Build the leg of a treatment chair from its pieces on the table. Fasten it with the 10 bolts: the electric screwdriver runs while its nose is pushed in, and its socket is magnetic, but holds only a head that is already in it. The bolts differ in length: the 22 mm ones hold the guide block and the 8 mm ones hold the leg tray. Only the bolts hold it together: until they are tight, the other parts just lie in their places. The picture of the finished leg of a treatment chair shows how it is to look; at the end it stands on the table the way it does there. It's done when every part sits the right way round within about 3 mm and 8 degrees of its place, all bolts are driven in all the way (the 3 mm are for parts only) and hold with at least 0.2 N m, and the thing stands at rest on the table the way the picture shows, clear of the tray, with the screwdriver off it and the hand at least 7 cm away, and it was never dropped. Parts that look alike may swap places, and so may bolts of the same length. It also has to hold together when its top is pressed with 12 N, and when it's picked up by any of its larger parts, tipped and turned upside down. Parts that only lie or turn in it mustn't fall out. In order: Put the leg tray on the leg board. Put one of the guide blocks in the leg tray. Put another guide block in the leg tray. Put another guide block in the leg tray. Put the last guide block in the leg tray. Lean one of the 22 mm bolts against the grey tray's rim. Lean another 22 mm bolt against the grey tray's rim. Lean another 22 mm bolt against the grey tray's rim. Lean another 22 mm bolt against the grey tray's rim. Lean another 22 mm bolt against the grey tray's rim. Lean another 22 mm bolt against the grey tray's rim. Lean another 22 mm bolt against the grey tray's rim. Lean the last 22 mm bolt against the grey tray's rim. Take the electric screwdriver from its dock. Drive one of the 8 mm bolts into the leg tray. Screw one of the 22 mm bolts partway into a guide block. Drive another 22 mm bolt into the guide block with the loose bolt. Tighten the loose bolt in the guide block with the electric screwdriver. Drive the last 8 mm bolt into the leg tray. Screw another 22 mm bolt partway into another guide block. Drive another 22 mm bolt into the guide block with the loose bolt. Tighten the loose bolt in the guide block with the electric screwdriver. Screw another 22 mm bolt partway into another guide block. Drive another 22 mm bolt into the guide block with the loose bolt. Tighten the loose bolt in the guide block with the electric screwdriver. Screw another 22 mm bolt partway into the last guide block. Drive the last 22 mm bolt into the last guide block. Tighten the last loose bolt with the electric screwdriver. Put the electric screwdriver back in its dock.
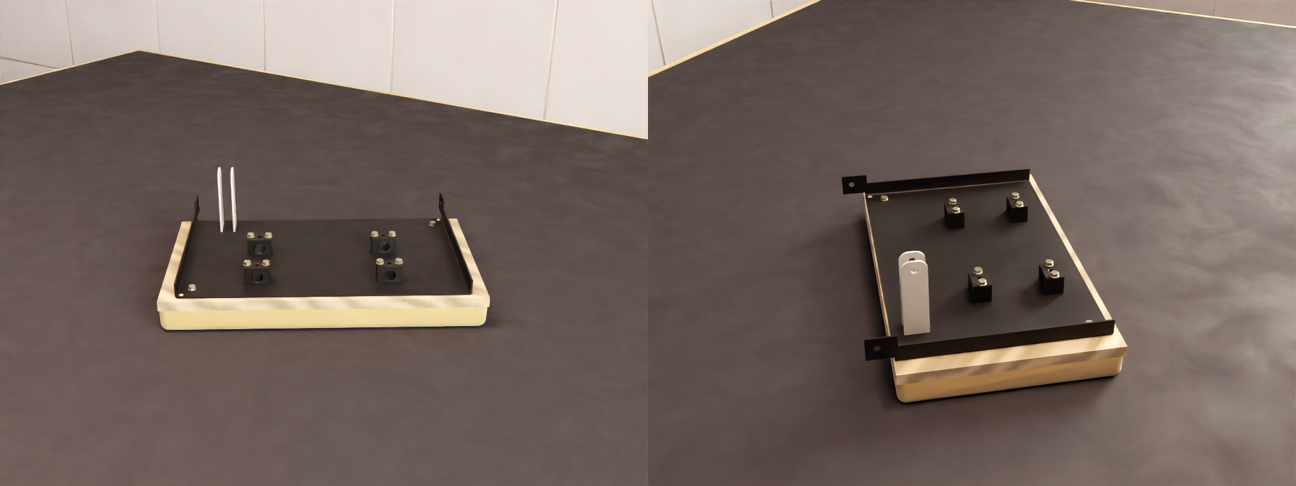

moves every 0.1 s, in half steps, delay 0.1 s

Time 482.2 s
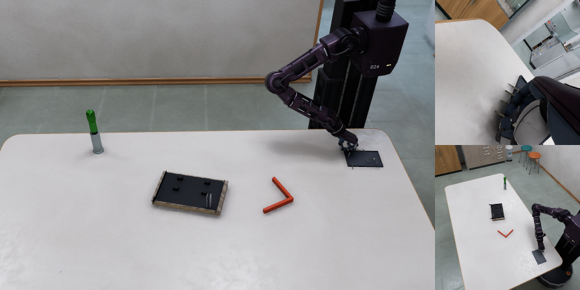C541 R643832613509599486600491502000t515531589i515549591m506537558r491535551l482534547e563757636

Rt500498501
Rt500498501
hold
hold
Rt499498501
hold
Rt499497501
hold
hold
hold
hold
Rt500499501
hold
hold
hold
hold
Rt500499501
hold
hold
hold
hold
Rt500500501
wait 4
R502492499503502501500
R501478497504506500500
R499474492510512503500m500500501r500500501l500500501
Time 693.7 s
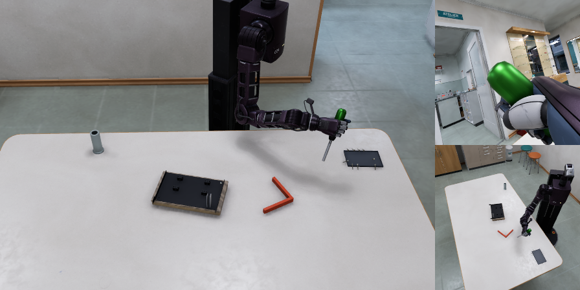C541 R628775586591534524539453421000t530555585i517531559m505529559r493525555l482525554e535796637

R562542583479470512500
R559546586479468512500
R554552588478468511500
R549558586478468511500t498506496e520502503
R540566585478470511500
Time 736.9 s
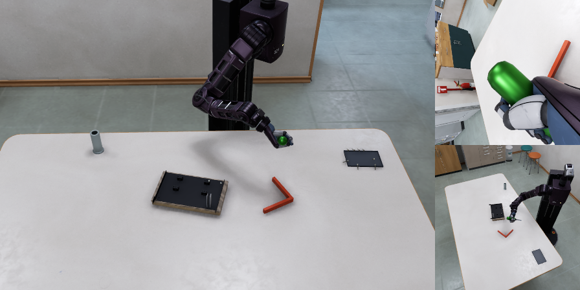C541 R574773568599497490495572431000t530555585i517531559m505529559r493525555l482525553e491778635

R614522518521500511500r499510491
R612524517518500512500
R609528515515500511500
R607530516511502511500
R608534518508504510500
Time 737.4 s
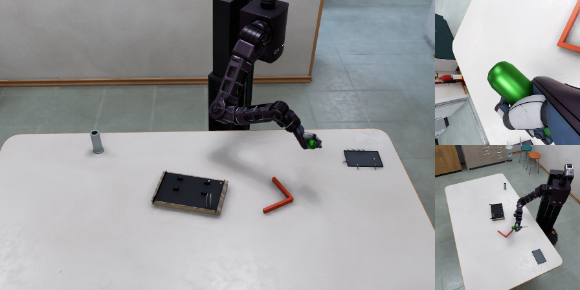C541 R604780572599508491489583445000t530555585i517530558m505529559r493526555l482525553e508781621

R609536520505506509500
R608542518502506506500
R608544518498506505500r499510490
R608546518495506504500
R607550521494506502500
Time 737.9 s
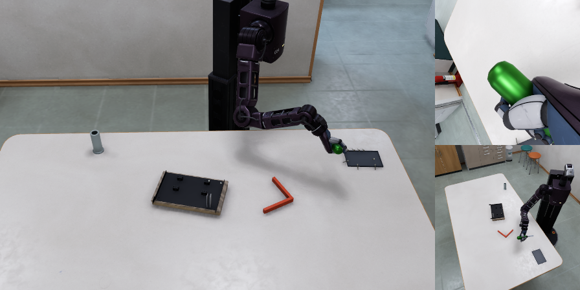C541 R630789575598512487482583447000t530555585i517530558m505529559r493525555l482525553e532787620

R603558522493506498500
R596564521492504497500e579510538
R587568520490504497500r498510491
R570566520492504497500
R544558526
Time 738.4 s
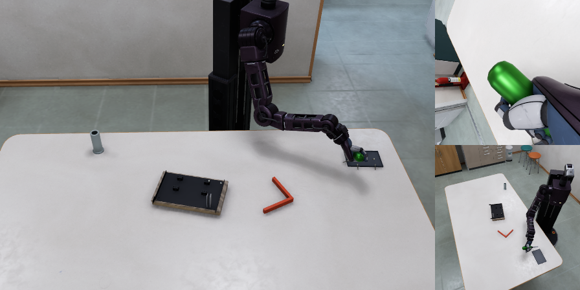C541 R653804578598509482482579442000t530555585i517530558m505529559r492525555l482525553e554790628

R522542524
hold
Rt499501500
Rt499500500i501508486l500509487
hold
Rr499510491
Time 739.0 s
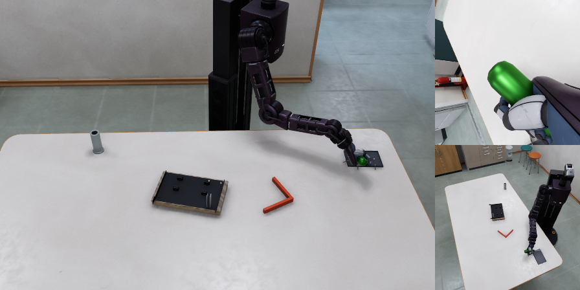C541 R658811581598508481482579441000t530553586i517530558m505529559r492525555l482525554e559791633

R499498503i501509487
hold
hold
hold
hold
hold
Rl500509486
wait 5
Ri500509488r499510491
hold
R500500506
R499502509i501509488
R498504511t499502499
R499502513498500501500
R501502513t498503498
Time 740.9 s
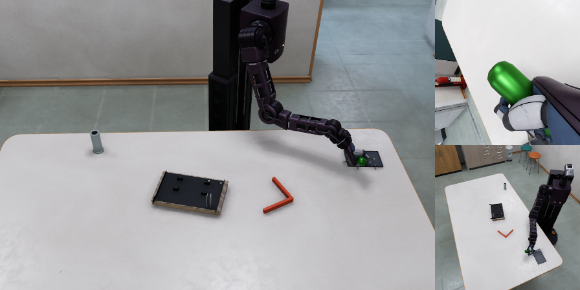C541 R658812582598508481482579441000t530553586i516530558m505529559r492526555l482525554e559792634

R502500510
R501500508
Rt499502499
R500500504t500501500
hold
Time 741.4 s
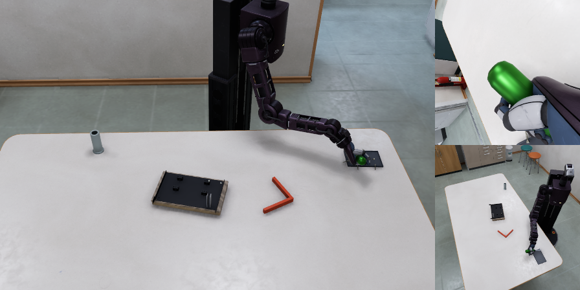C541 R658813584598508481482579441000t529554586i516530558m505530559r492526555l482525554e559793636

R500502504
hold
R501502502
hold
hold
Rl500508486
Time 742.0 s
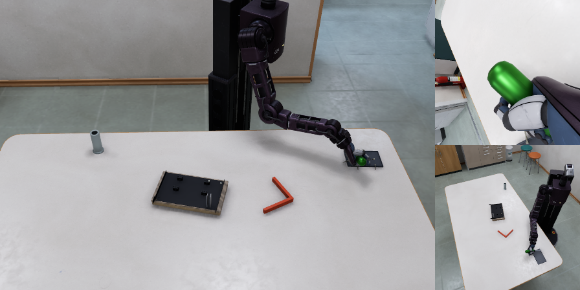C541 R658814584598508481482579441000t530553586i517530558m505530559r493526555l482525554e559792635

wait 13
R499498503m501509487
R498492501
R499486496
R500480494
R500478494m500509487
R499484498
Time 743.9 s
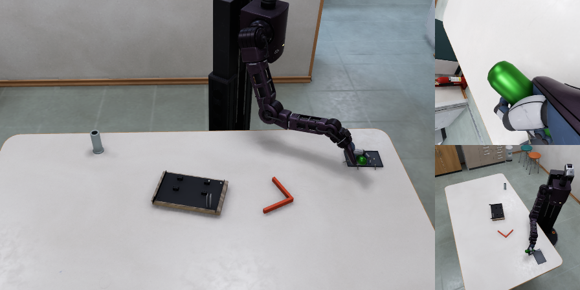C541 R658811583598508481482579441000t530553586i517530558m505530559r493526555l482525553e559792635

hold
hold
Rm499509487
Ri501509489
hold
Rt499502499
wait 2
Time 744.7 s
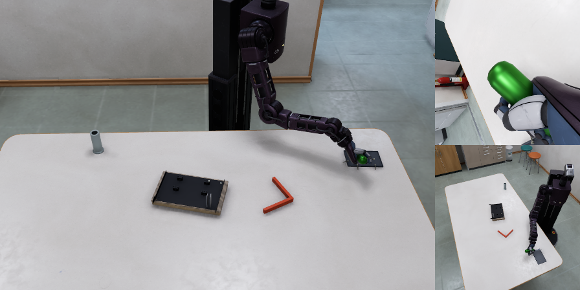C541 R658810582598508481482579441000t530553586i517530559m504530559r493526555l482525553e559792634

hold
hold
Rr499510490
Ri501509488
hold
hold
Rm500509487
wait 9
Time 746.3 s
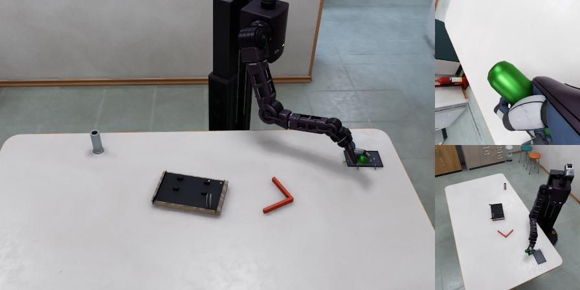C541 R658810582598508481482579441000t530553586i517530559m504530559r493526555l482525553e559792634

hold
hold
Rm501508487
Rr498510491
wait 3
Rr499510491
Rm500509487
hold
hold
Rm499508487
hold
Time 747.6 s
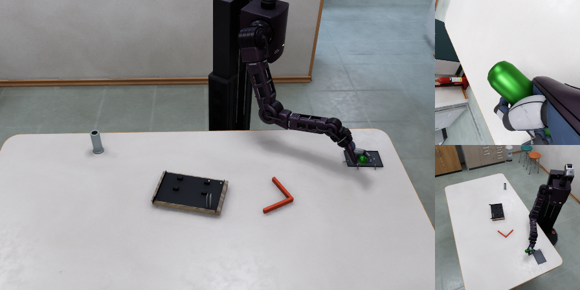C541 R658810582598508481482579441000t530553586i517530559m505530559r492526555l482525553e559792634

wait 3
Ri500509488
hold
hold
Rl500509487
Ri501509488
hold
Rt498503498
hold
hold
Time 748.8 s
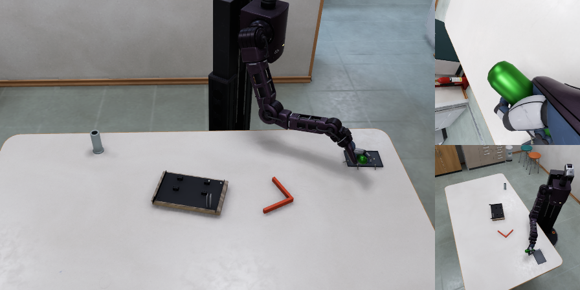C541 R658810582598508481482579441000t530553586i516530559m504529559r492526555l482525553e559792634

Rt499502499m500509487
hold
Rt500501500
hold
hold
hold
Rt499502499m501508487
Rt499502498
Rt499503498
Rt499502499
hold
Rr499510490
Rm499509488
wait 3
Rm500510489
hold
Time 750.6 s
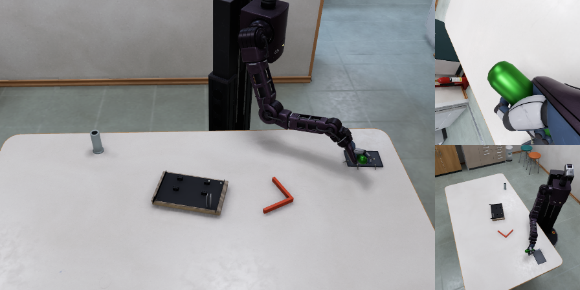C541 R658810582598508481482579441000t530553586i516530559m505529558r493526555l482525553e559792634

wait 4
R496496501
R481488501502500499500m499510490
R459480499503502497500
R429474493502504495500
R404474490503504492500e409514493
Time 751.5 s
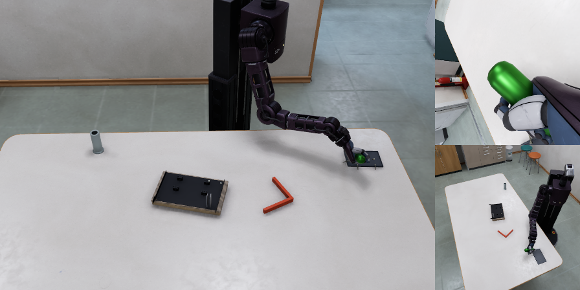C541 R654808582598507481483579442000t530553586i516531559m504529558r493526555l482525553e556793634

R389474485503506492500i501509487
R386474484501506491500
R389474485499508492500
R392474486497510493500m500510490e415506529
R390474487495512493500
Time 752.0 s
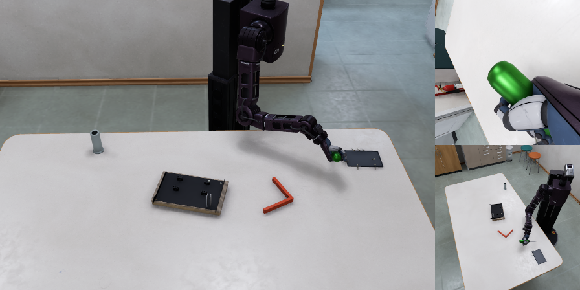C541 R629802578597501476485581444000t530553586i517530559m504529558r493526555l482525553e533795635

R389474485493514494500
R387472486492514495500
R388472488489516494500
R389474490488516496500e421484539
R389474490486518497500
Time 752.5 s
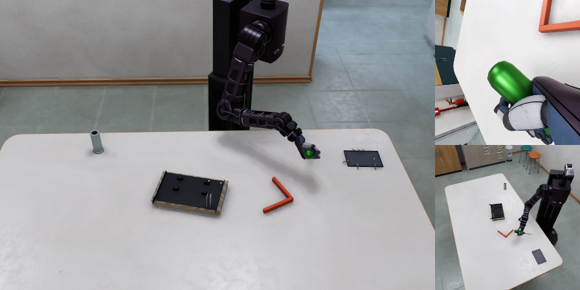C541 R603796575594494466483579441000t530553586i517530558m505529558r493526555l482525553e514794643

R388476488484518498500
R387478486482520498500e435476549
R387478486481520501500
R389476485480520504500
R391474485480518504500
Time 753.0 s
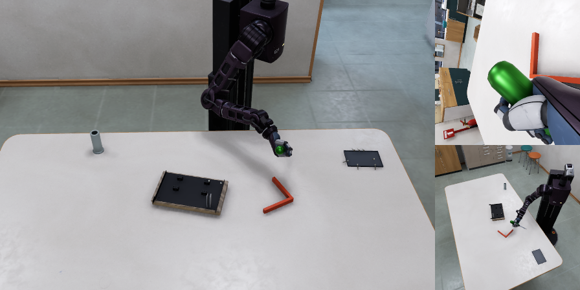C541 R576791571588487453475571434000t530553586i517530558m505529558r493526555l482525553e497789654

R392474486478520504500
R392474486476520505500
R392476486475520508500
R394476486473518508500
R394478486473520508500
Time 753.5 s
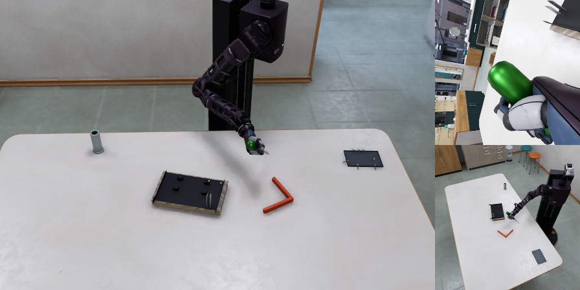C541 R549785566580481443462557427000t530553586i517530558m505529558r493526555l482525553e488783665

R394476486472520511500
R394476486472520511500
R394476486472518511500
R392476486470518512500
R391474485471518513500
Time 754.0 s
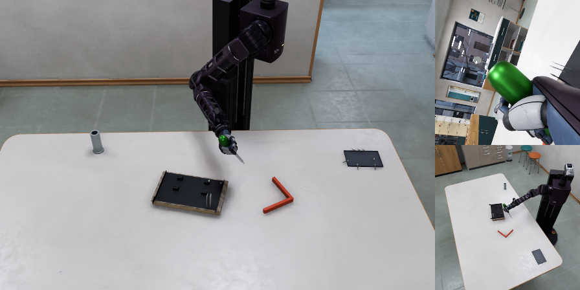C541 R522780562573473437447535423000t530553586i517530558m505529558r493526555l482525553e485780671

R393474484471518513500l499508486
R395474483471516513500e501504480
R402478485471514513500
R429496489478512511500
R458512493487508505500
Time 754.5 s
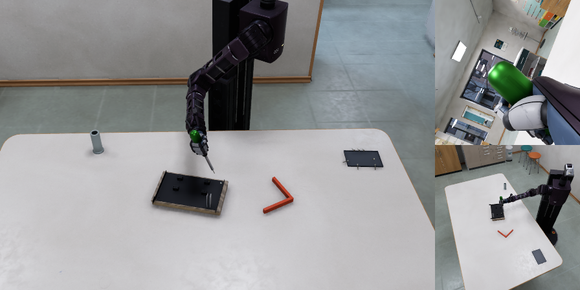C541 R495774557568465436434509425000t530553586i517530558m505529558r493526555l481525553e484780669

R486516497494504502500l500508486
hold
hold
Rl501509486
Rm500510491
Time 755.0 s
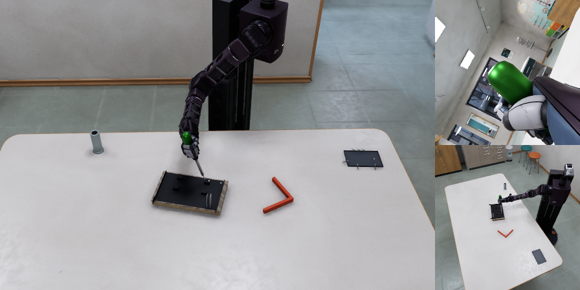C541 R489776556567463436432503427000t530553586i517530558m505529558r493526555l482525553e486781666

hold
hold
Rr498510491
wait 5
R504500499
R506504498r499510491
R507506497
R506508498
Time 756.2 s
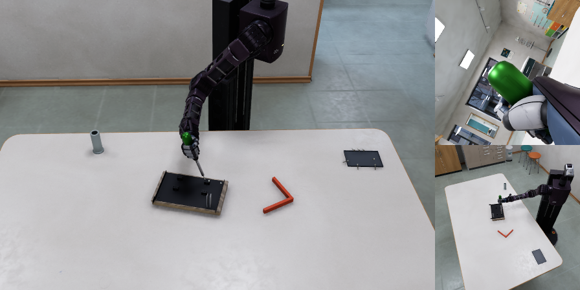C541 R489777556567463436432503427000t530553586i517530558m505529558r492526555l482525553e486782666

Rl500508487
R503502501
R503500501
hold
R503500501
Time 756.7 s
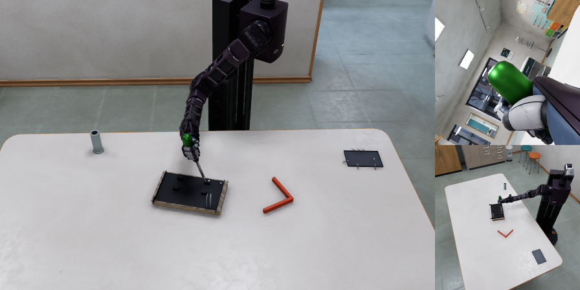C541 R489778555567463436432503427000t530553586i517530558m505529558r492526555l482525553e487782665

hold
R501500502
hold
R498500501
hold
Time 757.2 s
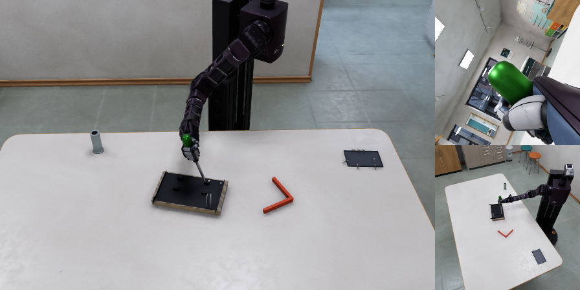C541 R489779555567463436432503427000t530553586i517530558m505529558r492526555l482525553e487782665

hold
hold
Rr499510490
hold
hold
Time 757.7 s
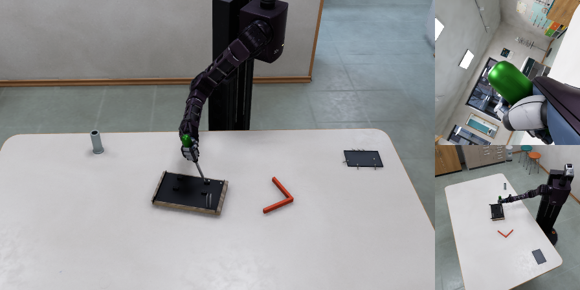C541 R489779555567463436432503427000t530553586i517530558m505529558r492526555l482525553e486782665

hold
hold
hold
hold
hold
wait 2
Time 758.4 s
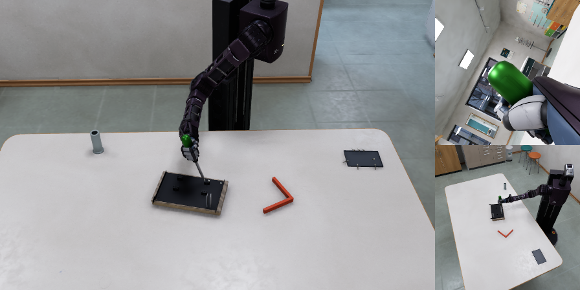C541 R489779555567463436432503427000t530553586i517530558m505529558r493526555l482525553e486782665

hold
hold
hold
R511498500502500506500
R519498499502500510500
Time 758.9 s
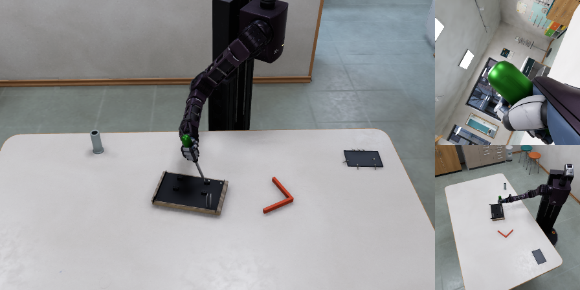C541 R489779555567463436432503427000t530553586i517530558m505529558r493526555l482525553e486782665

R527498498504500516500
R533498496504500520500
R538500494506500526500
R543504494505500528500
R542508492506500528500
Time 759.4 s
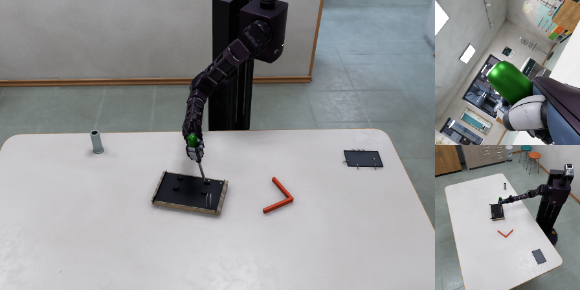C541 R494780554571473435431496427000t530553586i517530558m505529558r493526555l482525553e486782665

R538510494506500526500
R530508495504500520500m499510491
R521506498503500514500
R513504499i501509488
R507502502
